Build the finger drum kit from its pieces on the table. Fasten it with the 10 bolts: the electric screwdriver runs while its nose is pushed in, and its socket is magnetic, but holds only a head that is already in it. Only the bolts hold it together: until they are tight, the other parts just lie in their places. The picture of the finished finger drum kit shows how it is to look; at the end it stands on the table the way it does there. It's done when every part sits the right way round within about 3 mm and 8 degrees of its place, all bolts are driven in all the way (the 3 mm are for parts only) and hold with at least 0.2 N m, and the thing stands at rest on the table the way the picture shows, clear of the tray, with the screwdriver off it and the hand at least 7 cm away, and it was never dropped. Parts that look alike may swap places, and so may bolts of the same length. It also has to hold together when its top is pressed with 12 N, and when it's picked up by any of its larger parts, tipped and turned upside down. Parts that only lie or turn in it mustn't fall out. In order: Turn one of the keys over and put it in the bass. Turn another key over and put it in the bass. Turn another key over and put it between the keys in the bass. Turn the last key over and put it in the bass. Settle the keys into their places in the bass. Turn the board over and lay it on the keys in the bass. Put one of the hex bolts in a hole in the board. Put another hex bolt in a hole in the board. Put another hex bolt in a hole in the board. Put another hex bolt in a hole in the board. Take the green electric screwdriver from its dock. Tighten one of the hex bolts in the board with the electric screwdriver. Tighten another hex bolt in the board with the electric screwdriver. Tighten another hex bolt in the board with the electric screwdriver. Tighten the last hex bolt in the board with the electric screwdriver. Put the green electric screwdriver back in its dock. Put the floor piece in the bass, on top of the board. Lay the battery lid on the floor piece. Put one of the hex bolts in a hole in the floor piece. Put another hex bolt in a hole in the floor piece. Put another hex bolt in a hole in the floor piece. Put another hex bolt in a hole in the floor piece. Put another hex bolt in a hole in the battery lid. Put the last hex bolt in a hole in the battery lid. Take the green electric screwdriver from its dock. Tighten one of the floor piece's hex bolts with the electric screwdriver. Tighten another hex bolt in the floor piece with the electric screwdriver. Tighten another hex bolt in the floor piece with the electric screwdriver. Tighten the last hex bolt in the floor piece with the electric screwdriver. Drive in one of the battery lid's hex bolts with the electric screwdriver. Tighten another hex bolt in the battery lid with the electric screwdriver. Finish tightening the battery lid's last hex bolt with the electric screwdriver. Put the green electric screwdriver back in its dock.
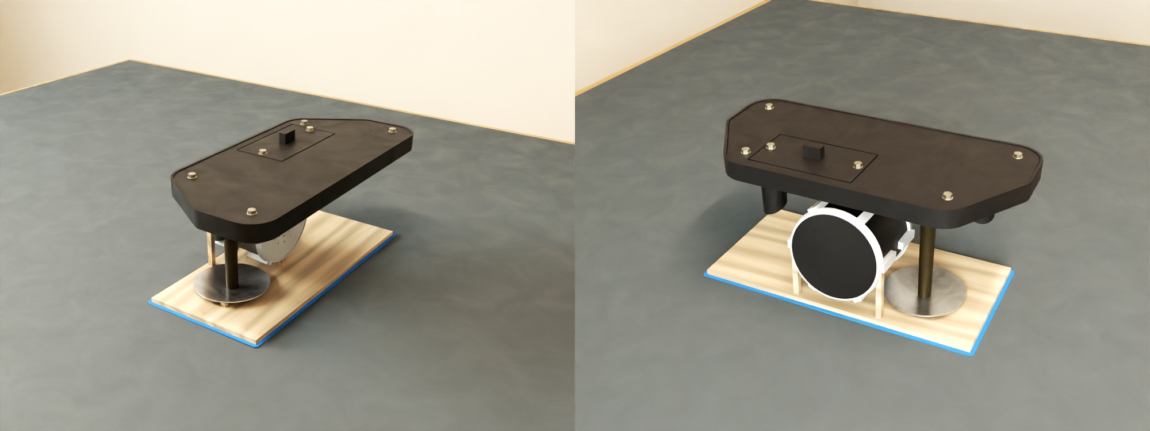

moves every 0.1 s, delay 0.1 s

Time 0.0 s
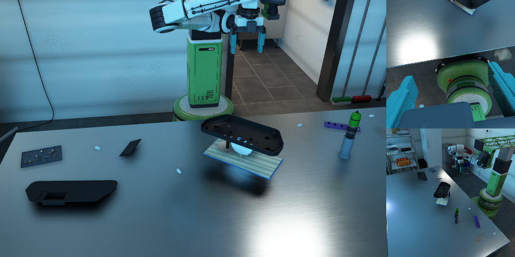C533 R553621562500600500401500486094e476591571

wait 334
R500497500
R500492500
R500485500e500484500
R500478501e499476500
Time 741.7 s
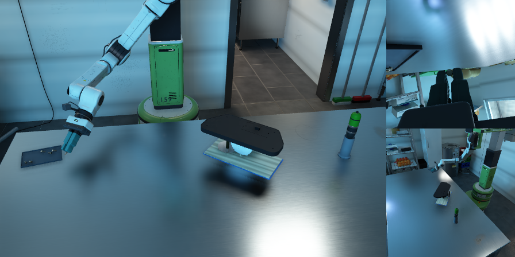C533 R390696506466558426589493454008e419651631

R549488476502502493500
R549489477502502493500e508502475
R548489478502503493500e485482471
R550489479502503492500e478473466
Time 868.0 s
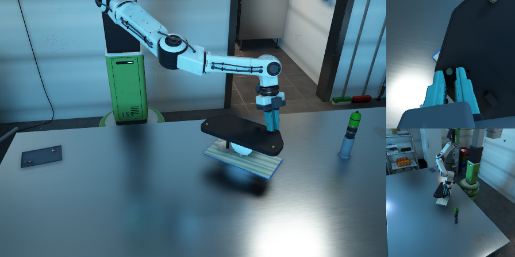C533 R577676514515594470411500455015e486606526

R487483501501502498500
R477482501501504497504
R464485502502506495500e460509475
R455489504503508493503
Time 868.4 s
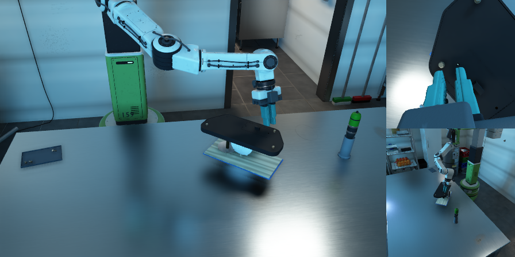C533 R568669515518594471409505459015e475606518

R449491504504510492500
R446491504505511492500
R445493504506511492500e439519485
R445494504506512491500
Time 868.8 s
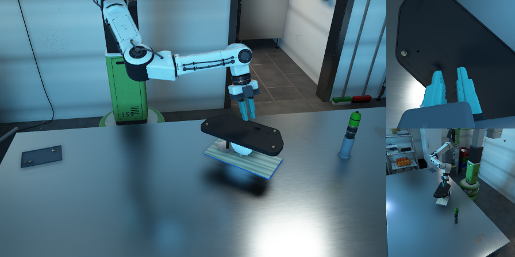C533 R548665516525593473406517472018e450613509

R446495505506513491500
R446493504507513490503e435521504
R445495504508513490500
R444497503508513490505
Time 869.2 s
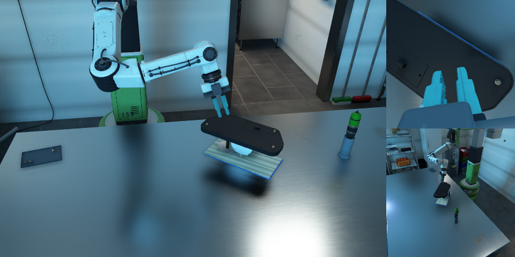C533 R525662518534591476406533492018e423622510

R445501503508513490500e430524526
R446505504509513490506
R446508504510514490500
R446509503511514490500e431518552
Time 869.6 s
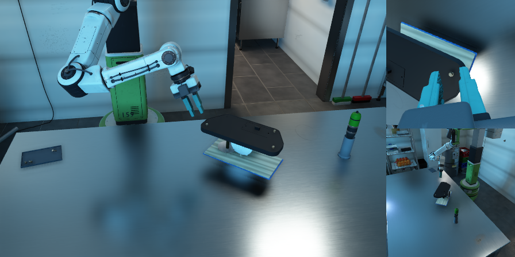C533 R502663519543588480413547514024e393631524

R447509503511513490500
R447509504511513490500
R447509504512513490500e444500566
R447509504513513490506
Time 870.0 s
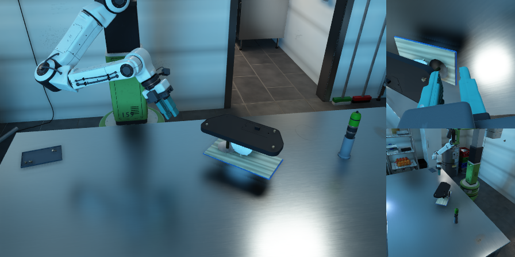C533 R480667521553583484426555538024e366634550

R446510502513512491500e458489566
R445510502513512491500
R446511502513512491500e473485560
R447511502513511492500e481488555
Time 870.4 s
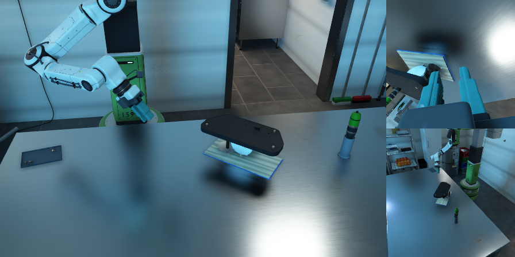C533 R457671522562578488443555561030e351629577

R447511502514510492497
R447512502514510492500e493492543
R447512503514510492500
R448512504514510493500
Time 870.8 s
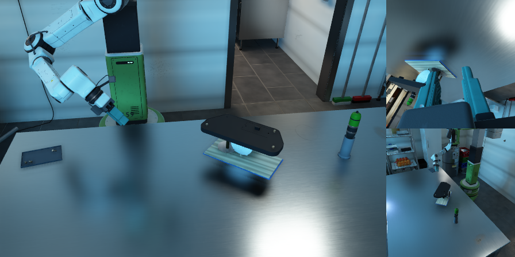C533 R432677523570571494462545581027e347625596

R447513503513509493500e501498523
R446514502513508493500
R447514501513508494500
R447514501513507495500
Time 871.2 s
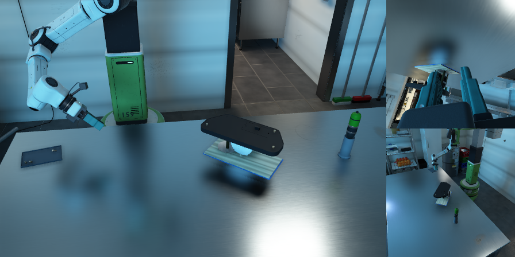C533 R412682524576565497475533591027e347624604

R447514501513507495500
R447515501513507495500
R448515501512506495500
R449515501511505496500
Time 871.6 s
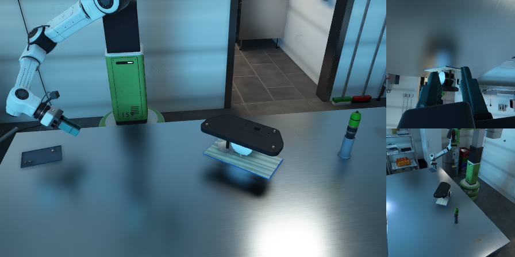C533 R389688524581559501487517598027e346623600

R451515501511504496500
R456515502510504497500
R467518501507503498500
R479520501504501499500
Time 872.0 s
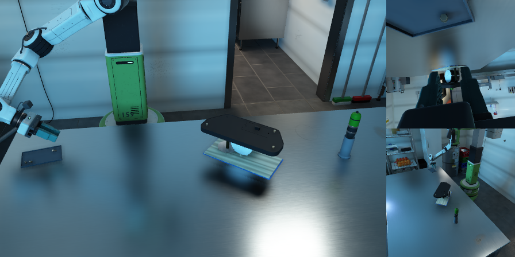C533 R369694525584553503494503600027e346624590

R490519501502500500500
R496515501
hold
R500503500
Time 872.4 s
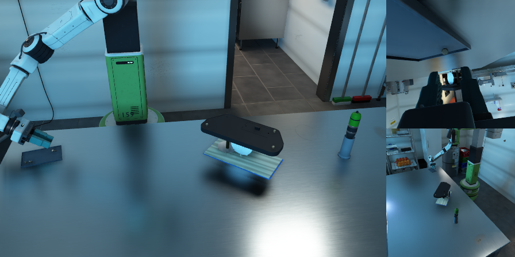C533 R365701525585552504495500600027e348627585

hold
R501500500
hold
hold
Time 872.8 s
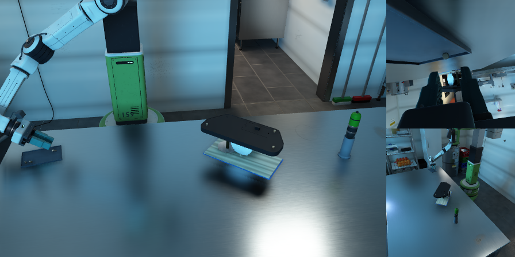C533 R365701525585553504495500600027e348627585

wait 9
R500500500500500500495
R502503500
R504507499500500500495
R504508499
R503508499
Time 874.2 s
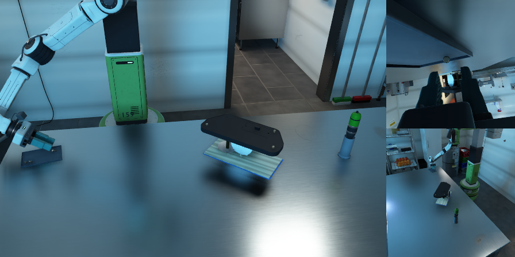C533 R366704525585553504495500600022e349628584

R501507499500500500495
R500507500
R500505500
R500504500
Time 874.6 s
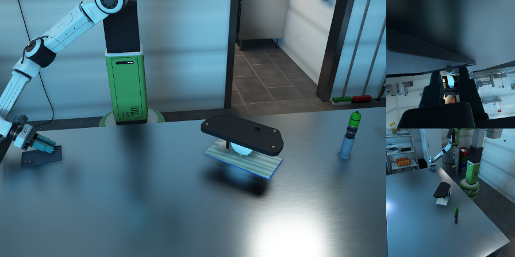C533 R366707525585553504495500600017e350630582

R500503500
R500502500
R500502500
hold
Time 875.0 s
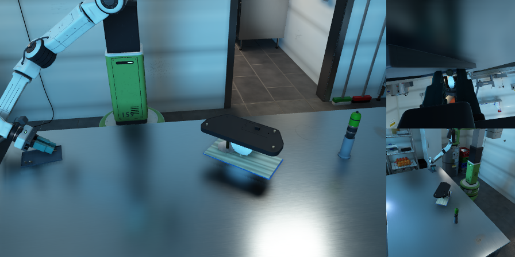C533 R366707524585552504495500600017e350630581

R501502500500500501503
hold
hold
hold
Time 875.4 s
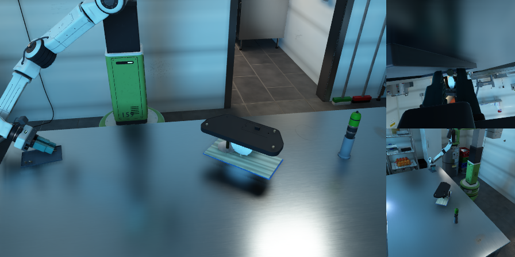C533 R366707524585553504495500600020e350630582

R500502501500500500495
hold
hold
R501502500500500501505
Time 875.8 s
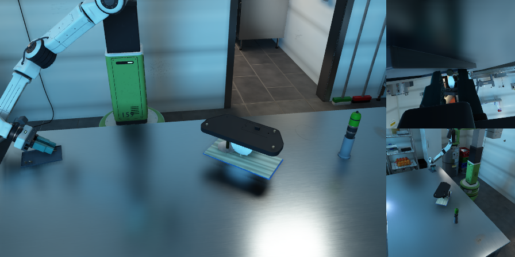C533 R366707524585552504495500600020e350630581

hold
hold
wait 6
R501501501500500501495
hold
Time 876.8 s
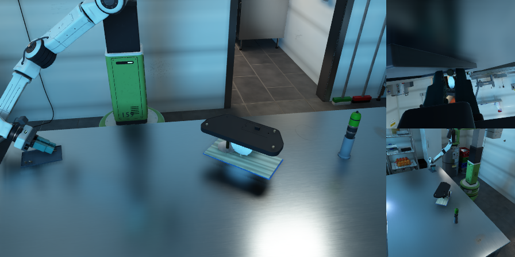C533 R366707524585553504495500600015e350630582

R501501501500500500495
hold
R500501500500500500496
hold
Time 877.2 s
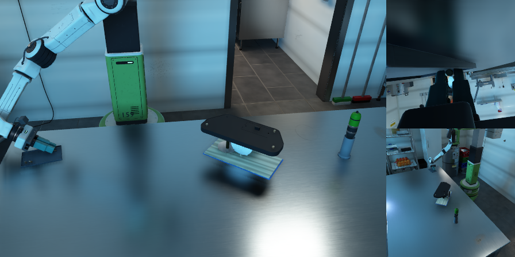C533 R366707525585553504495500600010e350630582

hold
R501501500500500501497
hold
hold
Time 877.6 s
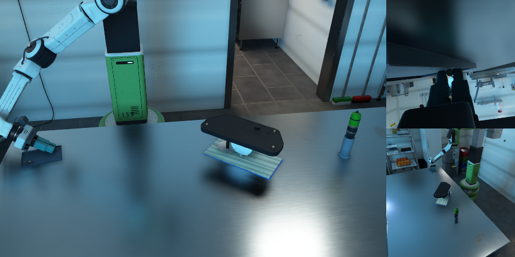C533 R366707525585553504495500600009e350630582

R500501501500500500497
hold
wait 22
R500500500
R501495500
